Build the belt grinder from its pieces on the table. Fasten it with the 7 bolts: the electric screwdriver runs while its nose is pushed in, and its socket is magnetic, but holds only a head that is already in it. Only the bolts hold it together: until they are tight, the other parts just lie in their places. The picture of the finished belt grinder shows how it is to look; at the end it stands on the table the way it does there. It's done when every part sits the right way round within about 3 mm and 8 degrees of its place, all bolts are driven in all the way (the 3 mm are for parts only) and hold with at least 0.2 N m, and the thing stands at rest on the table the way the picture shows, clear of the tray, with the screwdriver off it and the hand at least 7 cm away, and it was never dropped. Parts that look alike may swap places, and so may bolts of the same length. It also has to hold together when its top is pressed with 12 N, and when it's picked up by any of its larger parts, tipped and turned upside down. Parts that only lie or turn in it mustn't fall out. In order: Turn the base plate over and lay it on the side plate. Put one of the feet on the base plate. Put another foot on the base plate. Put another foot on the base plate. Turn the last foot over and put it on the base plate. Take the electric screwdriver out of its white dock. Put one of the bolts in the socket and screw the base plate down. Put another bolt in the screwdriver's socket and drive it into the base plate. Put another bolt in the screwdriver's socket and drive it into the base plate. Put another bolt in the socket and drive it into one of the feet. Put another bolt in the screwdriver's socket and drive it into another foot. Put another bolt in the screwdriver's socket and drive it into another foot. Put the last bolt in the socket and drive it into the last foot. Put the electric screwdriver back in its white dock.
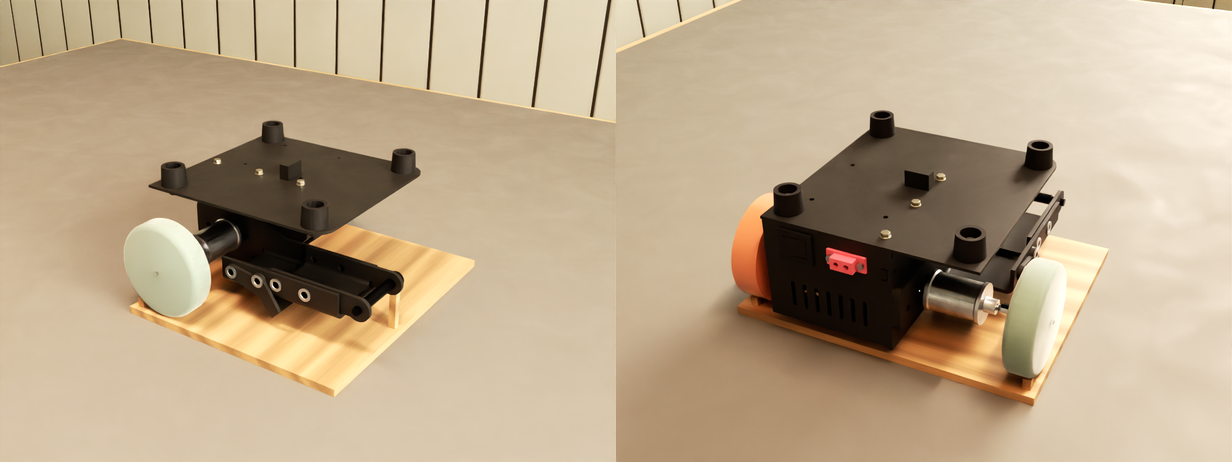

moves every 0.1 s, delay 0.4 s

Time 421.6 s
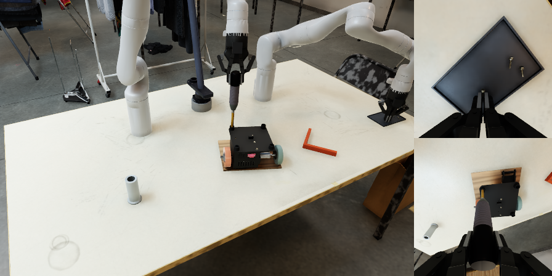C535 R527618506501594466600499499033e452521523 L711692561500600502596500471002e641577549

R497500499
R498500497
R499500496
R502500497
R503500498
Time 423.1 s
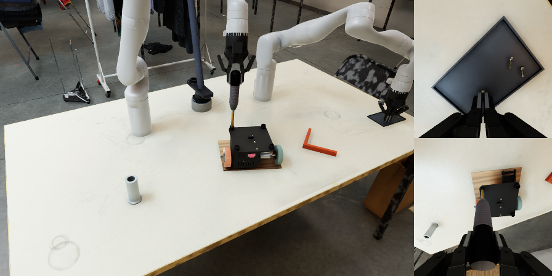C535 R527618506501594465600499499033e452521523 L711692561500600502596500471002e641577549

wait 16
R500503500
R500505500
R500506500
hold
R500505500
hold
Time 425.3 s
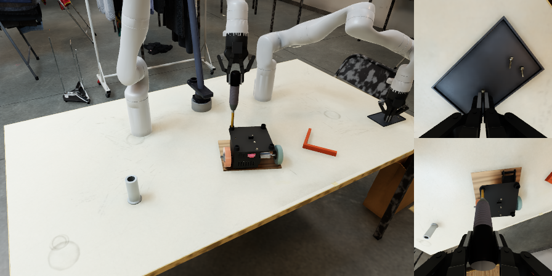C535 R526619506501594465600499499033e452521523 L711692561500600502596500471002e641577549

hold
R500505500
hold
hold
hold
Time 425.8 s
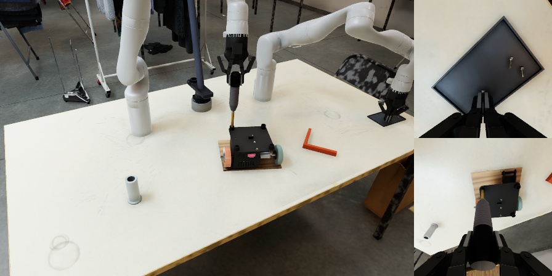C535 R527619506501594465600499499033e453522523 L711692561500600502596500471002e641577549

R499505500
hold
hold
R500505499
hold
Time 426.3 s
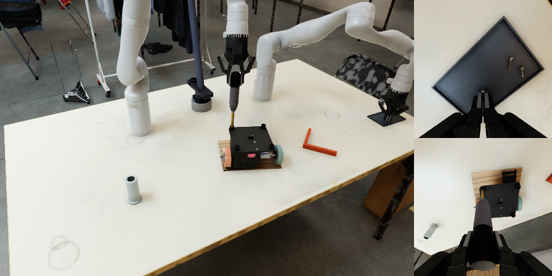C535 R527620506501594465600499499033e453522523 L711692561500600502596500471002e641577549

hold
hold
R499505500
hold
hold
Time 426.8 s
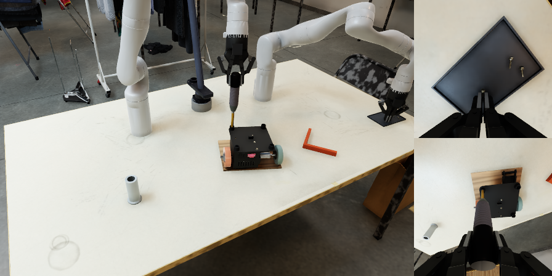C535 R527620506501594465600499499033e453522522 L711692561500600502596500471002e641577549

hold
hold
hold
hold
hold
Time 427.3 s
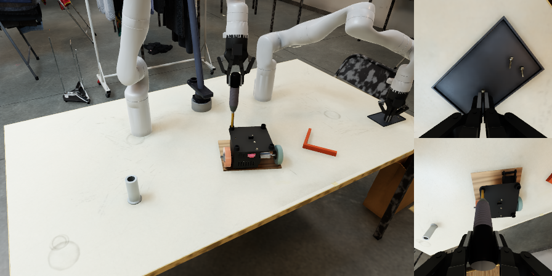C535 R527620506501594465600499499033e453522523 L711692561500600502596500471002e641577549

hold
hold
hold
Re502501495
R500504500
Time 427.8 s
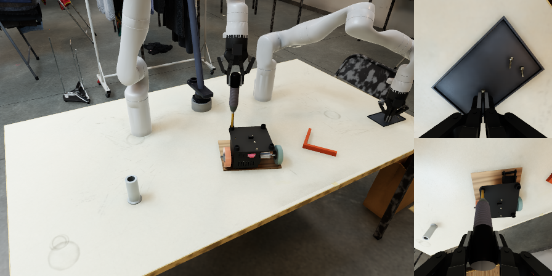C535 R527620506501594465600499499033e453522523 L711692561500600502596500471002e641577549

hold
hold
hold
R500505500
hold
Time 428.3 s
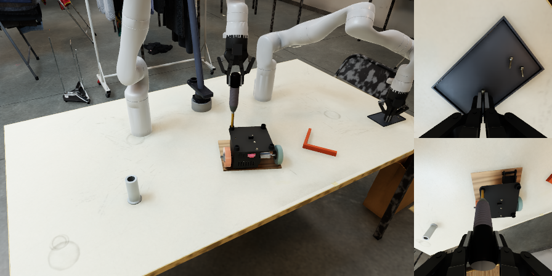C535 R527620506501594465600499499033e453522522 L711692561500600502596500471002e641577549

hold
hold
hold
hold
R499505500
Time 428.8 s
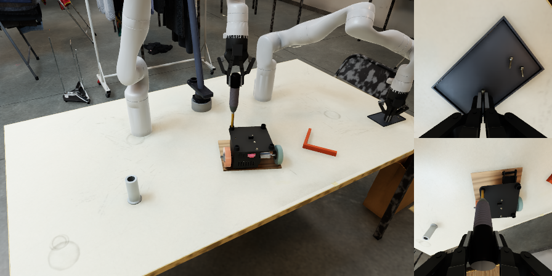C535 R527621506500594465600499499033e453522521 L711692561500600502596500471002e641577549

hold
hold
hold
hold
hold
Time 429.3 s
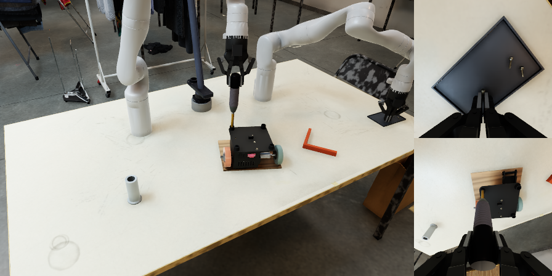C535 R527621506501594465600499500033e453522521 L711692561500600502596500471002e641577549

hold
hold
hold
hold
hold
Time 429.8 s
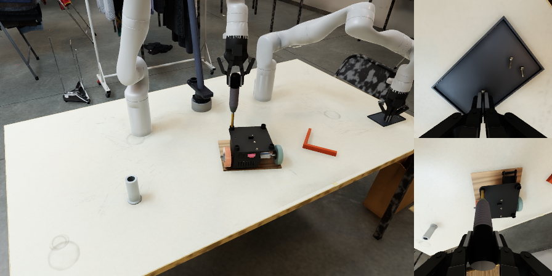C535 R527621506501594465600499499033e453522521 L711692561500600502596500471002e641577549

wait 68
R500503500 L500499500
R500502500 L500496500
R500499500 L499492499500502500500
R500496500 L496488498500506500500
R500491500 L492487496500512500500
R500484500 L487487495500518500500
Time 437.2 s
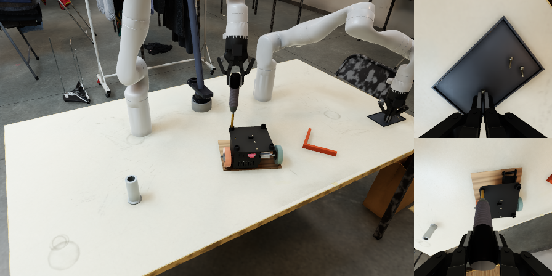C535 R527621506501594465600499499033e453522521 L711692561500600502596500471002e641577549

R502478500501500499500 L484487494500523500500
R504480500502500498500 L482489493500527500500
R507484500503500496500 L480490492501529500500
R510488500504500495500 L479491492501530500500
R513492499505500493500 L478491492500531500500
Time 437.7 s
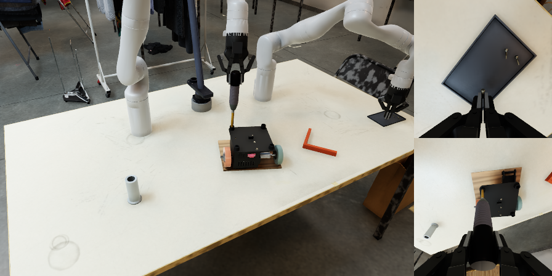C535 R527616506501594465600499499033e451521522 L707685560501600502588500452002e636569550

R514494499506500493500 L479491492500532501500e485482505
R515495499506500492500 L479490492500532501500
R515497499506500492500 L479490492500533501500
R514498499506500493500 L480489492500533500500
R513499499506500493500 L480490492500534500500
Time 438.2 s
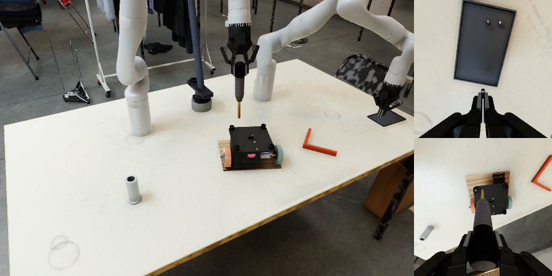C535 R531610506508595471600492499033e448521522 L697681556501600502555501417002e629560552

R513500499506500492500 L479490491500534500500
R513503499506501492500 L480490492500535500500
R513508499506500492500 L479490492500535500500
R513513499506500493500 L480490492500536500500
R512516500506500493500 L479491491500536501500e488487510
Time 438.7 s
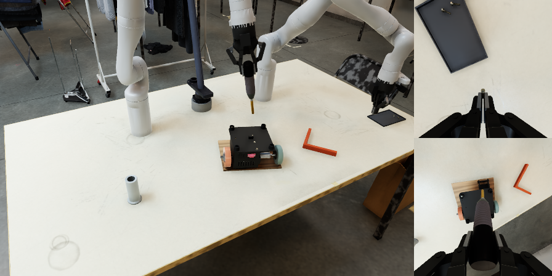C535 R538609505520596482598479497033e445520522 L686676552501600501498501400002e622550557

R513518501506500492500 L480491491500536501500
R513520500506500492500 L480490491500536501500
R514521501507500493500 L482489491500536500500
R514521501507500493500 L483489491500536500500
R514521501506500492500 L482490489500536500500
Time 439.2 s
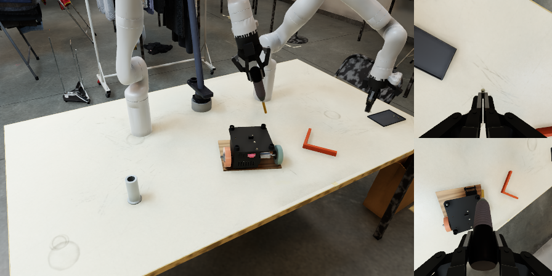C535 R545615505533594491594467494033e444520520 L676671548501600500438501422002e615542564

R513521500506500492500 L482490488500536501500
R512520501505500493500 L482491488500536501500
R512519504504500495500 L482492489499534501500
R512518507503499497500 L480492489498533501500
R510515507502499498500 L476496490496529503500
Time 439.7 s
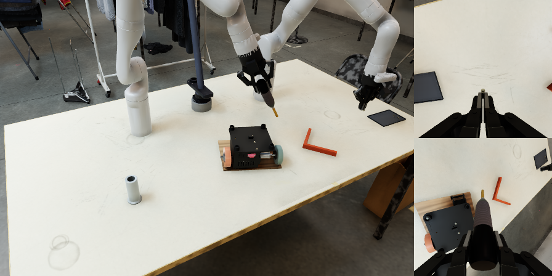C535 R553627504547588502588454489033e447522512 L665665542501600499401501484002e610535571

R508512507 L473499491493525505500
R506508506501500499500 L471504495491520508500
R503505504 L469506497488516511500e511498518
R502501502 L467509499488513513500
L464512499487512515500
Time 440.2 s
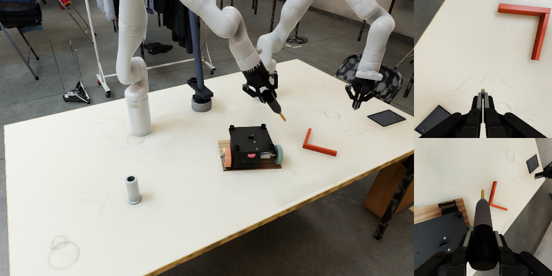C535 R559637507552585507585449487033e454525506 L654661536497600496409499541002e609532578

L461514499487511517500
L460514499487510519500
L457514499487510521500
L455514498487510522500
L454515497488510524500
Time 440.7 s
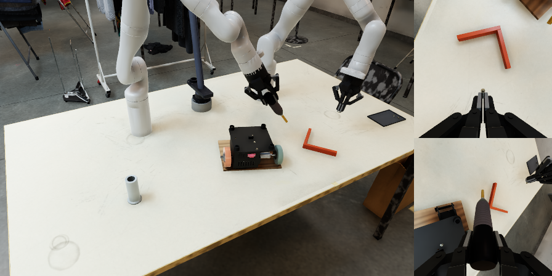C535 R560639508552585507585449487033e455526505 L638665535477596482424493564002e615532585

L454515498489510525500
L455516498491509524500
L458516497493507521500
L462514496495506517500
L470512497497504512500
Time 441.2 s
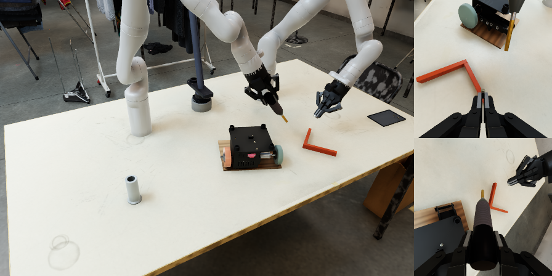C535 R560639508552585507585449487033e455526505 L613673535437572471444483581002e643549588

L478509496498502506500
L486506497
L493503498
hold
hold
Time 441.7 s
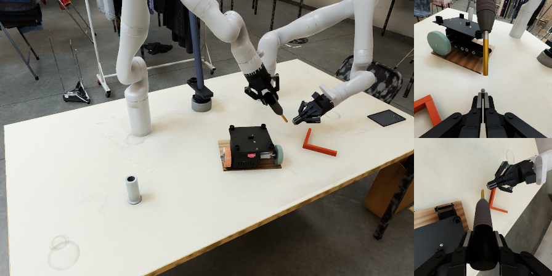C535 R560639508552585507585449487033e455526505 L595679534416547474460477589002e658568584

L500500500
hold
hold
hold
hold
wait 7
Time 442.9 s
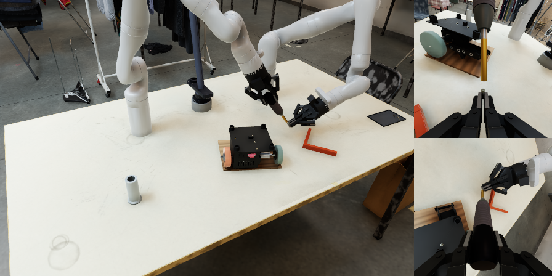C535 R560639508552585507585449487033e455526505 L591681533415546474460477589002e659571583

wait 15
R503502501
R505504502
R505505503
R503502502
R502501502
R502501502
R502500502
R502499501 L500499500
L500499500501501497500
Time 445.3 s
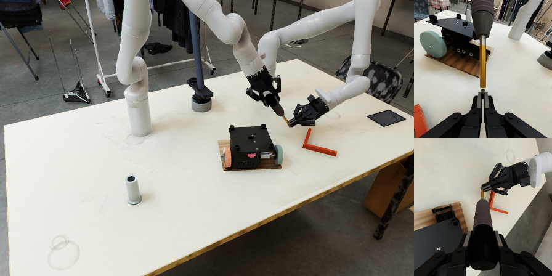C535 R562641509552585507585449487033e458527505 L591681533415546474460477589002e659571583

R502498501 L500498500503502493500
L500497500506503489500
R501499501 L500497500507504486500e462463481
R500500500 L500496500507505484500
R501501500 L500497499507504484500
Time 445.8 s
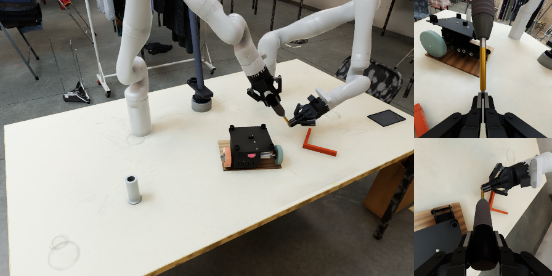C535 R563641509552585507585449487033e459527505 L591681533416547474460478589002e658569583

R502503501 L500497499505503489500
R503505503 L499498500503502495500
R504505504
R505504504 L497498499500500500500
R504502503
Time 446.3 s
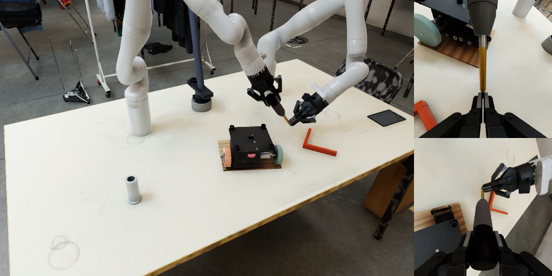C535 R563641509552585507585449487033e459527505 L592680533430570486460478589002e640552575

R502500503
R499499501
R497499499
hold
hold
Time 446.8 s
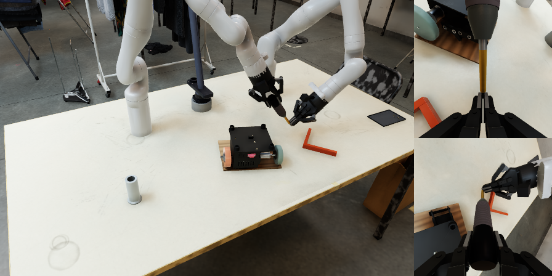C535 R564642510552585508585449487033e461528505 L593680533434574489460477589002e635549574

R500500501
hold
hold
hold
hold
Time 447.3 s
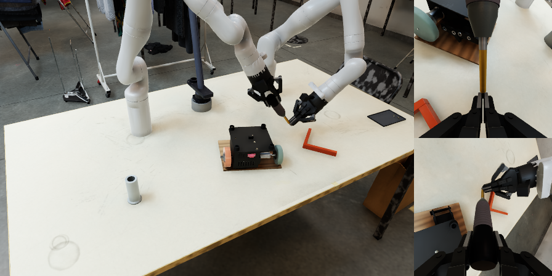C535 R564641510552585507585449487033e459527505 L592680533433574489460477589002e635549574

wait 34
L499500499499500501514
L499500499499500501506
hold
L500499500500500500500
hold
R500499499 L503498501
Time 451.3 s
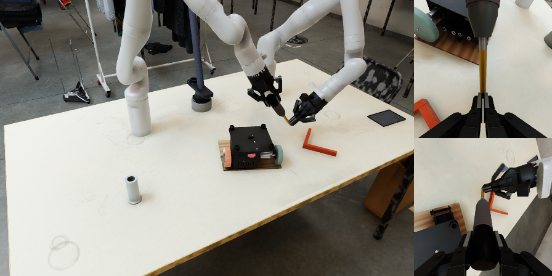C535 R563642510552585507585449487033e459527505 L592680533433573489460478589002e635549574

R499497498 L505496501
R497494497 L510492502501498498500
R495490497500500500500 L514490504501494496500
R493485496498500502500 L521489507502488493500
R493481496497500504500 L527489510503482490500
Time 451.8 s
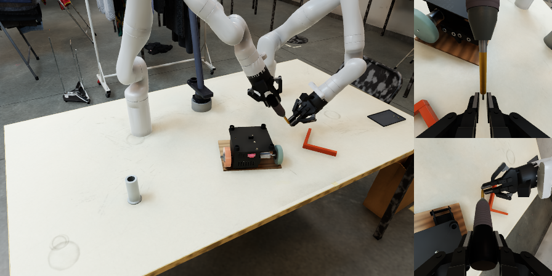C535 R563642510552585507585449487033e459527505 L592679533433573489460478589012e635549574

R495478496495500506500 L533490513505476487500
R496477497493500508500 L535492515507472485500
R498476499492500508500 L535493515508471485500
R497476500492500509500 L531493514508472487500
R497478500492500509500 L529494513508473490500
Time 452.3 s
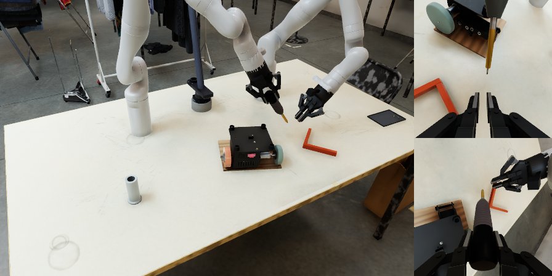C535 R561636508550587505586451488033e456525508 L601674535443580481445480581012e629540582

R498478500492501509500 L526494511508475491500
R499480501492501509500 L524495509507478493500e471491497
R499482501492500509500 L521496508507480494500
R499483501492500508500 L521497507507481495500
R498483500492500508500 L520497506507481496500
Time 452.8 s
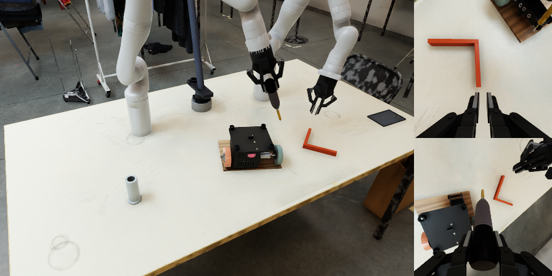C535 R559625507535594493593465494033e458524515 L618671542475593471409488541012e610528592

R499484501492500509500 L520497506506481497500
R499485502492500509500 L520497507506481498503
R499489503493500509500 L522497507506480498503
R499491502493500508500 L523498507506478498503
R499496501494500507500 L525500508506475499495
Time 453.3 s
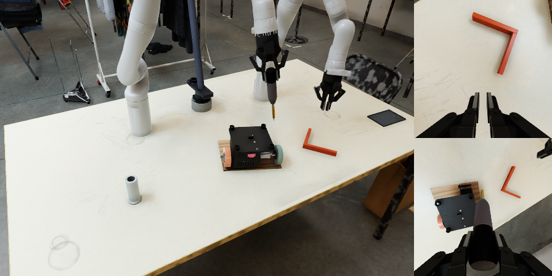C535 R558615508519596480598480497033e466526519 L630669547495597477400495503012e599525590

R500501501495500505500 L529501509505473500500
R500503501497500503500 L532504510504470501500
R500504500 L536506509503467501500
R500502500 L538508509502465502500e515517470
L540507509501464501500
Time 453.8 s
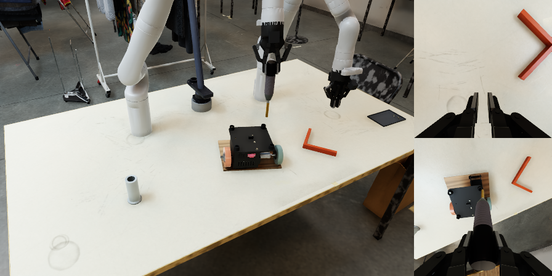C535 R557610509504594467600496499033e478531523 L644667551505599488409500459010e596527582

L540507510501464501500
L541507510501463501500
L540507510501464502500
R500499500500500501500 L539507509500465501500
L538508509500466501500
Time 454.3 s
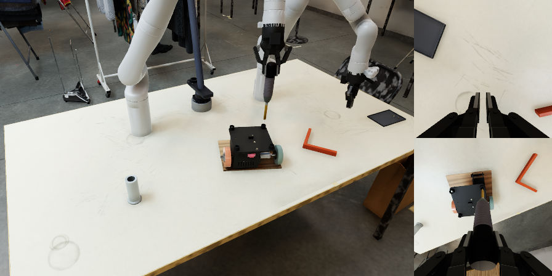C535 R557612509502594466600498499033e479531523 L661670555508600495444500417010e602533570

L537508510500466501500
L537507510500467501500
R500499500 L538506510499468501500e528530487
L537506509499469501500e529534486
L536506508499470501500
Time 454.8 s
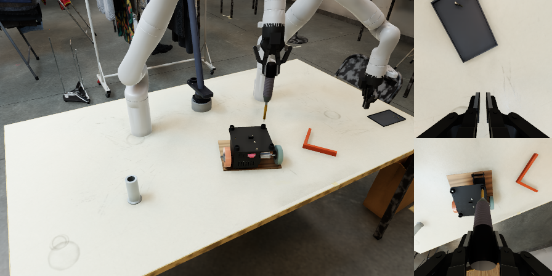C535 R557611509501594466600499499033e480532523 L682674560506600501505501400010e615545558

L536507508499471501500
L535507509499471501500
L534507509499472501500
L533507508499473500500
L531509509499475500500
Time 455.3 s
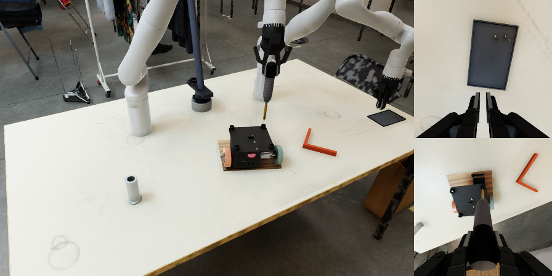C535 R557611509501594466600499499033e480532523 L701677564503600503560501420010e629561551

L526510506499479500500
L520511506499484500500
L511509502499491500500
L505507502
L502503500499499499500
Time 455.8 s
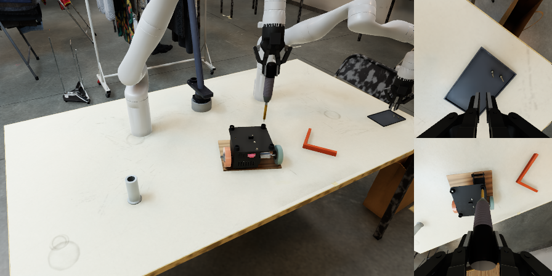C535 R557611509501594466600499499033e480532523 L720681569500600503593501462010e647578555

hold
hold
hold
hold
hold
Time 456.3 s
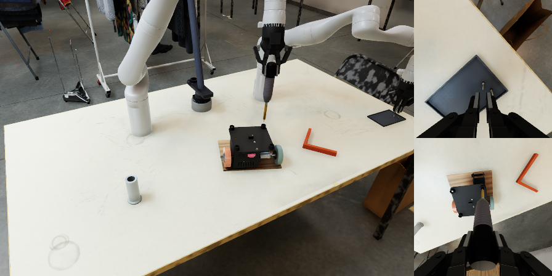C535 R557611509501594466600499499033e480532523 L724685570500600502596501474010e650581557

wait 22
L500501500
L500502501
L500503503500501500500
L501503504500502500500
L502504505500502500500
L502504504500502500500
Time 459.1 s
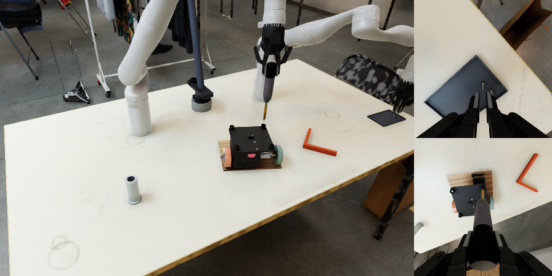C535 R557611509501594466600499499033e480532523 L724685570500600501596500474010e650581557

L501504505
L502504505500502500500e502505499
L502504505
L501504504501502500500
L501503503500502500500
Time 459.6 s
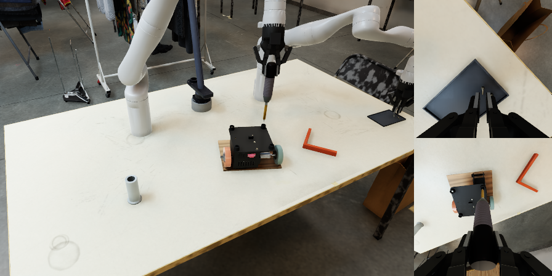C535 R557611509501594466600499499033e480532523 L725687572500600501596500471010e651582558

L501505503
L501505503500501500500
L500504500
L500505500
L500506500
